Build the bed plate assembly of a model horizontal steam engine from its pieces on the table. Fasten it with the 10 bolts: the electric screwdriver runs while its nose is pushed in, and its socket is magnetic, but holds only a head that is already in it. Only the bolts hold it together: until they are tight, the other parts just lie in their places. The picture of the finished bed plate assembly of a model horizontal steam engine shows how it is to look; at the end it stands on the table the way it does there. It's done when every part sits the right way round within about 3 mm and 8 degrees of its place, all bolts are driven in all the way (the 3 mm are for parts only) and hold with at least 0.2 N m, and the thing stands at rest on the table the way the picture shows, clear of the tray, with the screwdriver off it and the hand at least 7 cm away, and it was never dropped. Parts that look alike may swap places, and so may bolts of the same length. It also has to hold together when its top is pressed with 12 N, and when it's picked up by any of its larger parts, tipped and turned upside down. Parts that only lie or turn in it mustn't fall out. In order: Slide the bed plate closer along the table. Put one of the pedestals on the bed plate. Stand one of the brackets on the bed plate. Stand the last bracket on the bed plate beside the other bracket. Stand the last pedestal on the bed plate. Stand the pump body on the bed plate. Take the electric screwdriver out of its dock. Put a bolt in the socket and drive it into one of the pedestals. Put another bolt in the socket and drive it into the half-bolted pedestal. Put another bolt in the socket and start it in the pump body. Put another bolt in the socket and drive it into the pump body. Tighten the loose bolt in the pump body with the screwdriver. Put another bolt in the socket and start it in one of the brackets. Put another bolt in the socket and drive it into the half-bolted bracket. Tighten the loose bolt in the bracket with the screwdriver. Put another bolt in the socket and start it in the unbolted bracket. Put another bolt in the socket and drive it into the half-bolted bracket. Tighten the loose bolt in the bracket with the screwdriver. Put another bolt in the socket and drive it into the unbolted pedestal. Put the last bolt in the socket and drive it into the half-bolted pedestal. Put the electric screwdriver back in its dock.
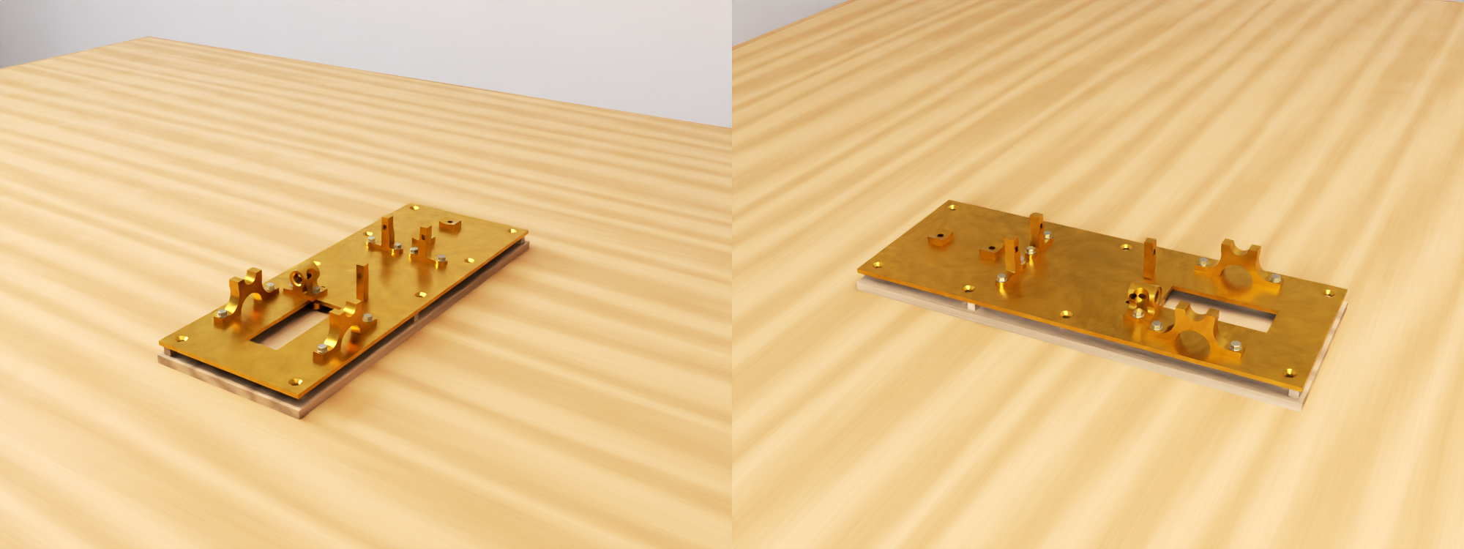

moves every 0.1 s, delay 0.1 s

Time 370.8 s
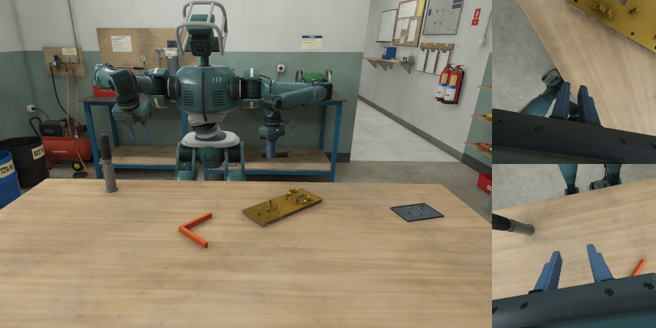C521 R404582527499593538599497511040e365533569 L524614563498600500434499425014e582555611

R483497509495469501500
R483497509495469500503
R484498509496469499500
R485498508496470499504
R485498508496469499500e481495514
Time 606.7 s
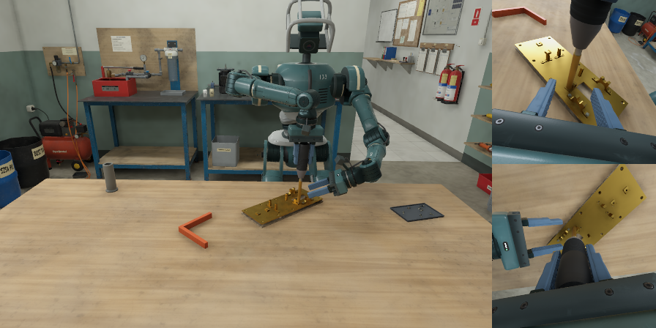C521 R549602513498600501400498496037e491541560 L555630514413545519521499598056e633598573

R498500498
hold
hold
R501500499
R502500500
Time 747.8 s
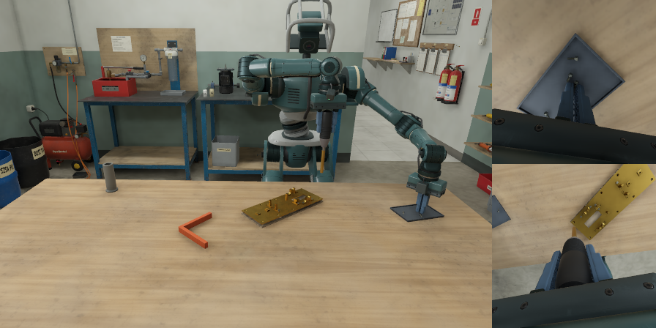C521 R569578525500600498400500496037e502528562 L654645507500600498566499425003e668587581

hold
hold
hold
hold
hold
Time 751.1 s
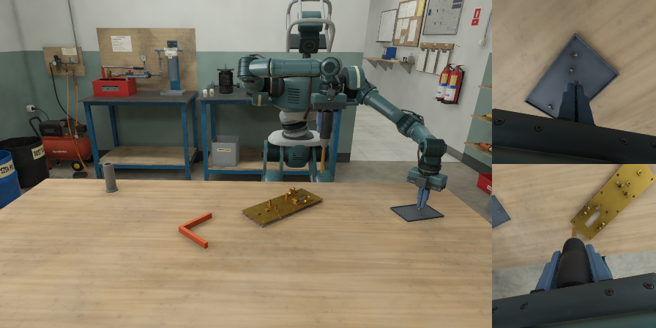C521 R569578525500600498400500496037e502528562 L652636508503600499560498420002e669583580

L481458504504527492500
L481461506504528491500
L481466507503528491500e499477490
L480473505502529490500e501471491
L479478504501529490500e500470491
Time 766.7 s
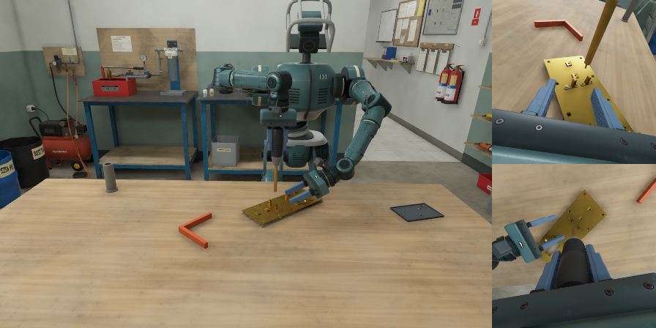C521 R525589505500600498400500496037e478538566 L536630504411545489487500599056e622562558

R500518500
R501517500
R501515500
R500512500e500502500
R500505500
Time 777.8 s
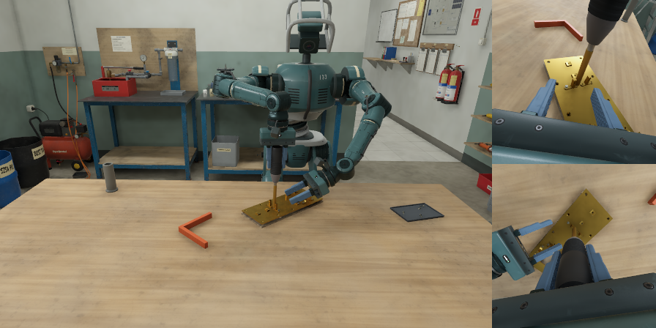C521 R525603504500600498400500496037e478543565 L536630504411545489487500599056e622562558

R500507501
hold
hold
R500506500
hold
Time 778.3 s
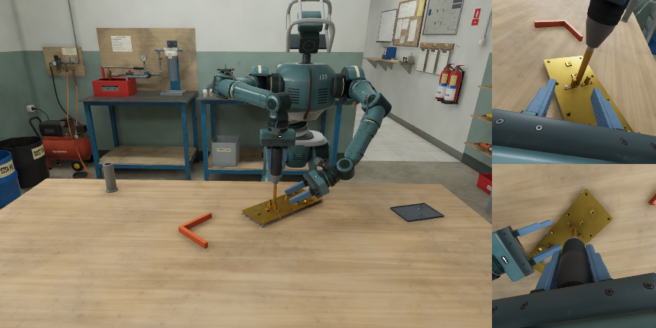C521 R525603504500600497400500496037e478543565 L536630504411545489487500599056e622562558

hold
hold
hold
hold
hold
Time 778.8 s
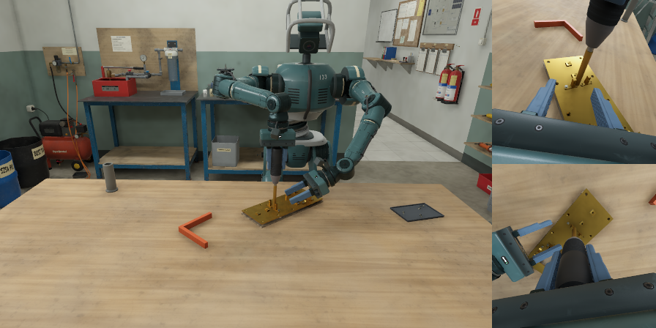C521 R525604504500600497400500496037e478543565 L536630504411545489487500599056e622562558

hold
hold
R499506501
R500506501
R500506500
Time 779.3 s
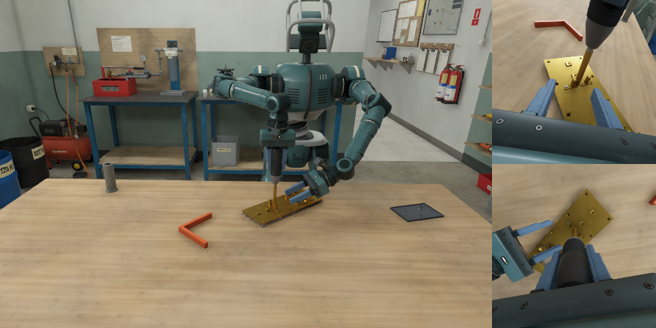C521 R525604504500600497400500496037e478544565 L536630504411545489487500599056e622562558

hold
hold
R500506500
hold
hold
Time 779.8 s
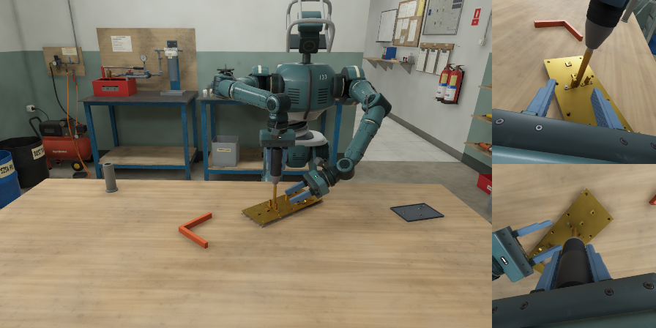C521 R525604504500600497400500496037e478544565 L536630504411545489487500599056e622562558

hold
hold
R500506500
hold
hold
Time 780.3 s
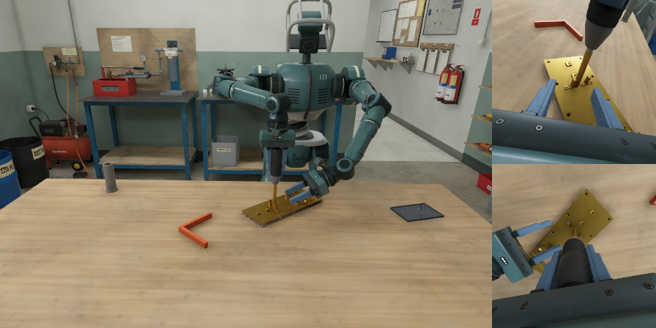C521 R525604504500600497400500496037e478544565 L536630504411545489487500599056e622562558

hold
R501506500
hold
hold
hold
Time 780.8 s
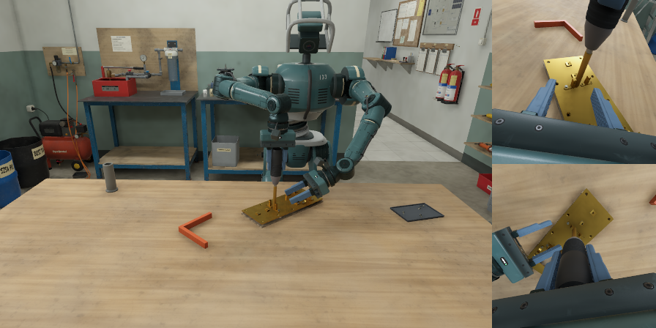C521 R525604504499600498400499496037e478544565 L536630504411545489487500599056e622562558

hold
R500505500
hold
hold
R500505500
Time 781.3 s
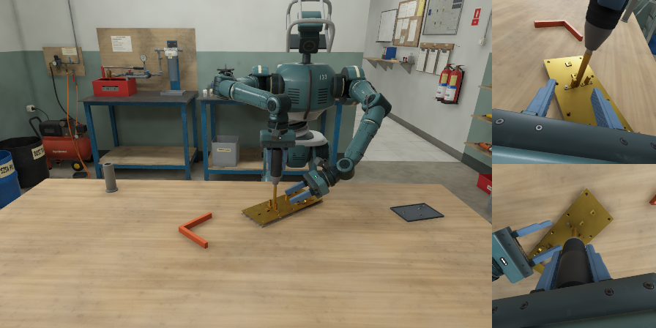C521 R525604504500600498400499496037e478544565 L536630504411545489487500599056e622562558

hold
hold
hold
hold
hold
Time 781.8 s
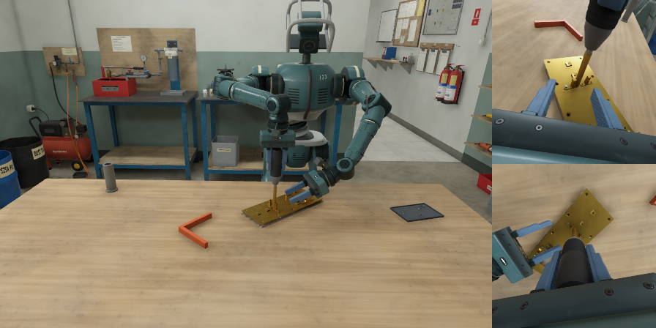C521 R525604504500600498400500496037e478544565 L536630504411545489487500599056e622562558

R500504500
R500502500
R500500500
R500499500
R500499500
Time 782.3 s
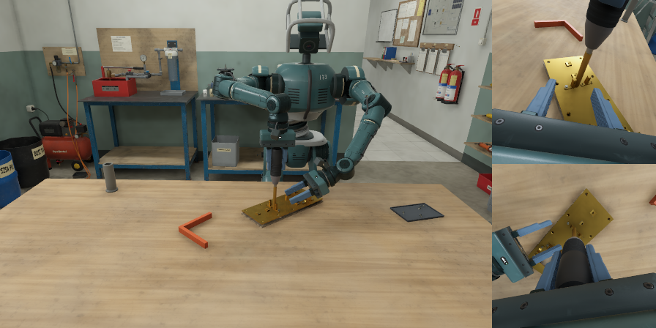C521 R525604504500600498400500496037e478544565 L536630504411545489487500599056e622562558

hold
hold
hold
hold
hold
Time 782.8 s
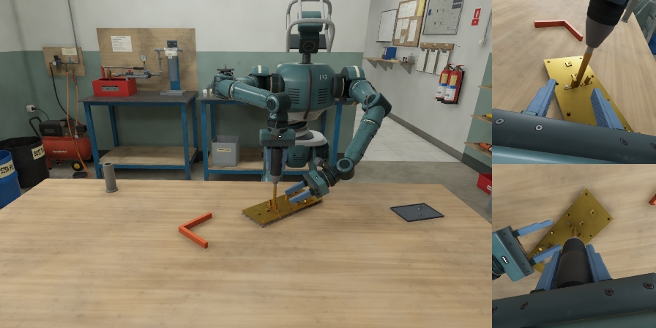C521 R525603504500600498400500496037e478543565 L536630504411545489487500599056e622562558

hold
hold
hold
hold
hold
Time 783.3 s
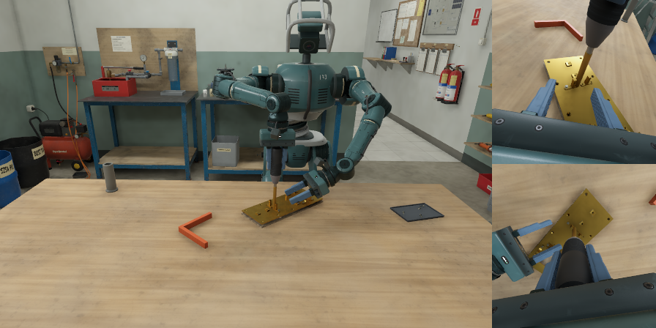C521 R525603504500600498400500496037e478543565 L536630504411545489487500599056e622562558

hold
hold
hold
hold
hold
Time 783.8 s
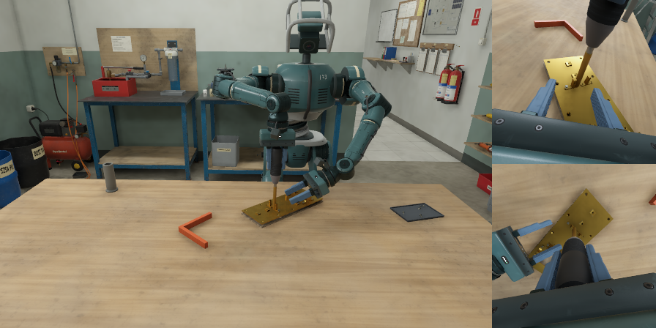C521 R525603504500600498400500496037e478543565 L536630504411545489487500599056e622562558

hold
hold
hold
hold
hold
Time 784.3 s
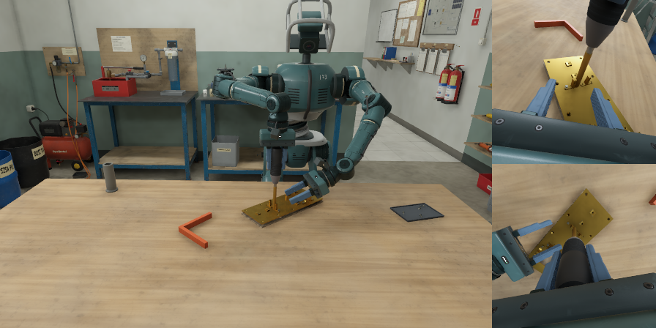C521 R525603504500600498400500496037e478543565 L536630504411545489487500599056e622562558

hold
hold
hold
hold
hold
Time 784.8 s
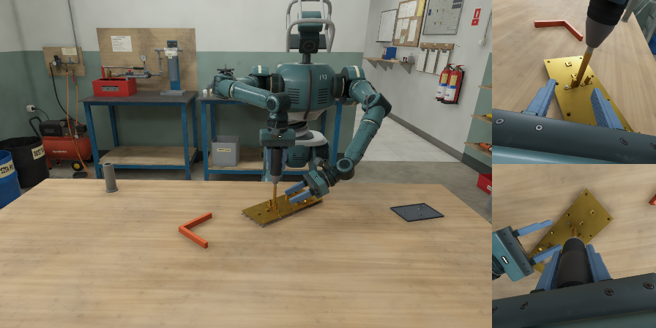C521 R525603504500600498400500496037e478543565 L536630504411545489487500599056e622562558

hold
hold
hold
hold
hold
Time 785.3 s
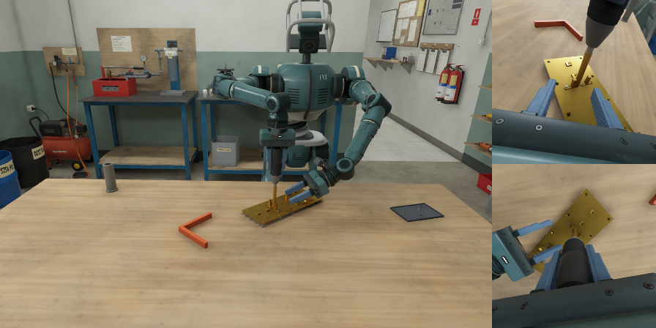C521 R525603504500600498400500496037e478543565 L536630504411545489487500599056e622562558

hold
hold
hold
hold
hold
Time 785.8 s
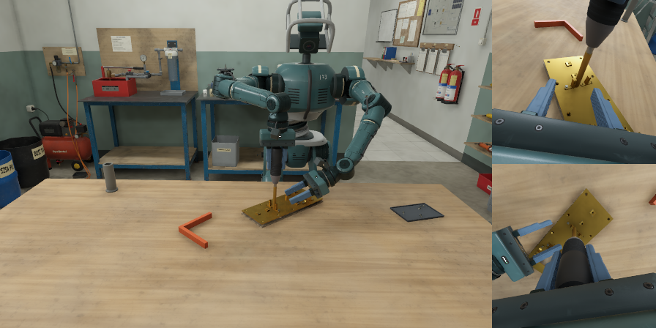C521 R525603504500600498400500496037e478543565 L536630504411545489487500599056e622562558

hold
hold
hold
R499495499
R499488499
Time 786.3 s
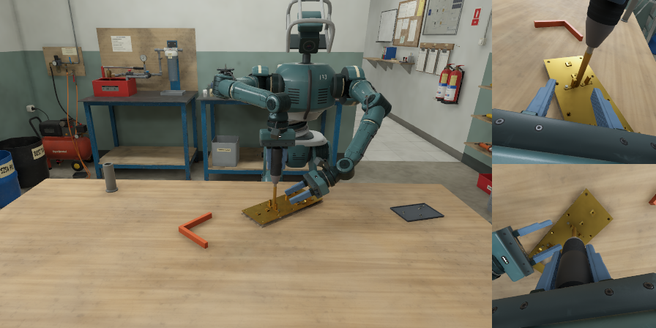C521 R525603504500600498400500496037e478543565 L536630504411545489487500599056e622562558

R500480498
R503477497
R507485492
R511493487
R509502489
